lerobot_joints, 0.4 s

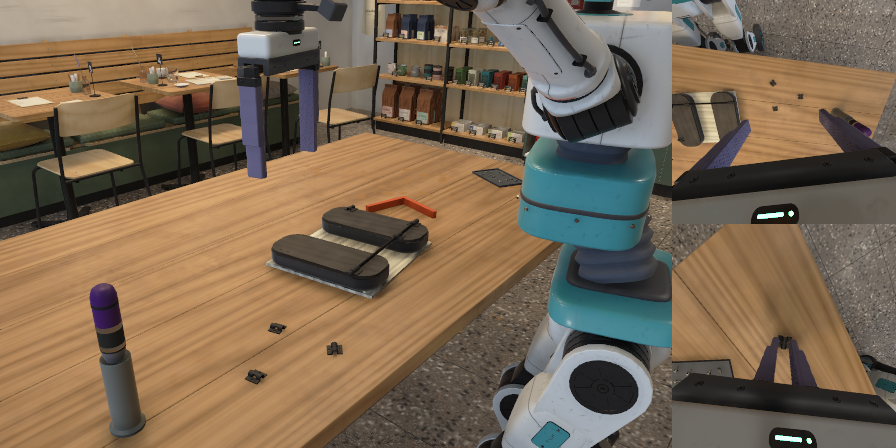R joints 95 127 -120 100 82 -65 -60, 115 -628 18, 0 0 -100, -57 82 0, 20. L joints -28 125 38 99 121 -90 29, 423 359 341, 0 0 -100, 0 100 0, 128. Torso joints 368. Base. Camera 25 1003 565, 41 -82 -40, -90 -44 0
{"right_j1.pos": 94.8, "right_j2.pos": 127.4, "right_j3.pos": -120.2, "right_j4.pos": 100.2, "right_j5.pos": 82.0, "right_j6.pos": -64.5, "right_j7.pos": -59.6, "right_grip.pos": 16, "left_j1.pos": -27.9, "left_j2.pos": 125.2, "left_j3.pos": 37.9, "left_j4.pos": 99.2, "left_j5.pos": 120.9, "left_j6.pos": -89.7, "left_j7.pos": 28.7, "left_grip.pos": 100, "t1.pos": 368.2, "forward.pos": 0.0, "left.pos": 0.0, "turn_left.pos": 0.0}

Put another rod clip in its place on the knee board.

{"right_j1.pos": 95.0, "right_j2.pos": 127.0, "right_j3.pos": -121.2, "right_j4.pos": 99.6, "right_j5.pos": 81.9, "right_j6.pos": -63.8, "right_j7.pos": -59.6, "right_grip.pos": 0, "left_j1.pos": -27.9, "left_j2.pos": 125.2, "left_j3.pos": 37.9, "left_j4.pos": 99.2, "left_j5.pos": 120.9, "left_j6.pos": -89.7, "left_j7.pos": 28.7, "left_grip.pos": 100, "t1.pos": 368.2, "forward.pos": 0.0, "left.pos": 0.0, "turn_left.pos": 0.0}
